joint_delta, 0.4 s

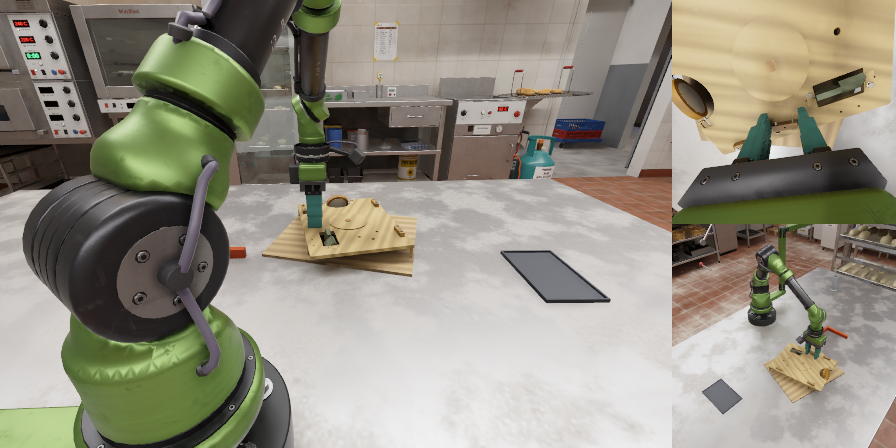R joints 37 38 33 100 -41 59 -98, 428 -95 48, -1 0 -100, -100 1 1, 39. Camera -174 -122 314, 90 -2 -43, -3 -100 -1

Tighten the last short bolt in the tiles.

R501500500501500499500507
